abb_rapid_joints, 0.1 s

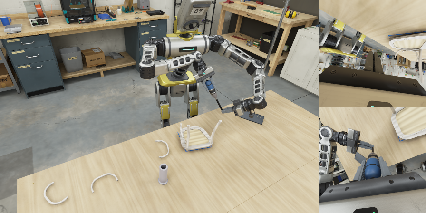R joints 90 19 -86 126 64 -75 119, 350 73 263, 36 44 -82, -7 -87 -50, 35. L joints 66 41 -82 70 129 -91 73, 414 152 130, -52 -63 -58, 77 -64 0, 3. Torso joints 421. Base. Camera 1291 -470 907, -78 19 -60, 23 97 2
T_ROB_R: MoveAbsJ [89.9,19.1,-85.6,125.5,63.6,-74.6,119.3], vmax, fine, tool0;
T_ROB_R: g_MoveTo 34.6;
T_ROB_L: MoveAbsJ [66.5,40.9,-82.1,69.9,129.1,-90.6,73.3], vmax, fine, tool0;
T_ROB_L: g_MoveTo 2.6;
Set_torso [420.9];
Set_base [0.0,0.0,0.0];

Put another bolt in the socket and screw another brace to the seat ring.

T_ROB_R: MoveAbsJ [89.8,19.1,-85.7,125.5,63.1,-74.5,119.6], vmax, fine, tool0;
T_ROB_R: g_MoveTo 24.8;
T_ROB_L: MoveAbsJ [66.3,40.8,-82.0,69.7,129.4,-90.7,73.1], vmax, fine, tool0;
T_ROB_L: g_MoveTo 17.6;
Set_base [0.0,-0.1,0.0];
